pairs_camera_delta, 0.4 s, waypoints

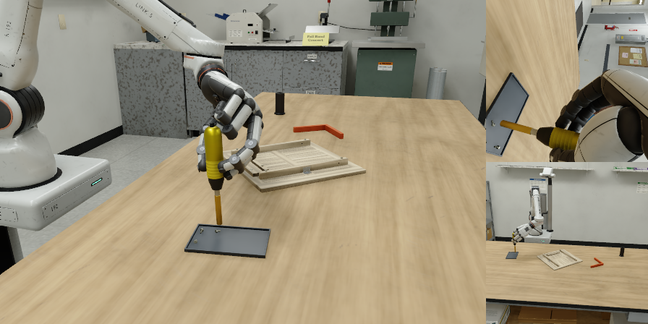R -49 4 756, -34 83 -45, 89 14 -43, 27, tips 22 42 176, 33 91 178, 9 89 178, -14 61 79, -31 60 72. Base. Camera 1167, -1 -94 -34

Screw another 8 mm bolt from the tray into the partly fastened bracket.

position x=-5 y=+0 z=-3 rotation rx=+2.8 ry=+3.1 rz=-0.5 grip=-16 thumb thumb_x=+2 thumb_y=+24 thumb_z=-7 index index_x=-1 index_y=-12 index_z=-3 middle middle_x=-1 middle_y=-11 middle_z=-4 ring ring_x=-1 ring_y=+0 ring_z=+1 little little_x=+1 little_y=+0 little_z=+0 | base forward=+0 left=+0 turn_left=+0.0
